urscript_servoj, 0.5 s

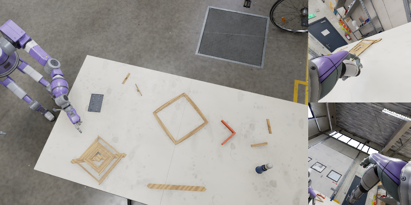R joints 30 103 -38 107 70 71 18, 485 -352 252, 80 56 -20, 16 12 98, 96, tips 15 -12 123, 21 106 124, 4 106 125, -13 107 122. L joints 95 3 -55 48 26 -45 28, 751 -20 30, 24 -7 -97, -93 26 -25, 0, tips 32 -78 95, 29 -110 121, 6 -40 64, -10 -38 59. Torso joints 329. Base. Camera 1568 -107 1689, -26 30 -92, 80 59 -3
servoj([0.5150, 1.7947, -0.6547, 1.8631, 1.2204, 1.2413, 0.3070]) # right
rq_move(0) # right
set_thumb([0.015, -0.012, 0.123]) # right
set_index([0.021, 0.106, 0.124]) # right
set_middle([0.004, 0.106, 0.125]) # right
set_ring([-0.013, 0.107, 0.122]) # right
servoj([1.6504, 0.0504, -0.9595, 0.8417, 0.4506, -0.7885, 0.4906]) # left
rq_move(255) # left
set_thumb([0.032, -0.078, 0.095]) # left
set_index([0.029, -0.110, 0.121]) # left
set_middle([0.006, -0.040, 0.064]) # left
set_ring([-0.010, -0.038, 0.059]) # left
set_torso([0.329])
set_base([0.000, 0.000, 0.0000])

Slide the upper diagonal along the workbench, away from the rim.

servoj([0.5167, 1.8030, -0.6650, 1.8662, 1.2248, 1.2536, 0.3049]) # right
servoj([1.6464, 0.0561, -0.9604, 0.8619, 0.4417, -0.7984, 0.5012]) # left
set_index([0.029, -0.111, 0.121]) # left
set_base([0.097, 0.025, -0.0016])
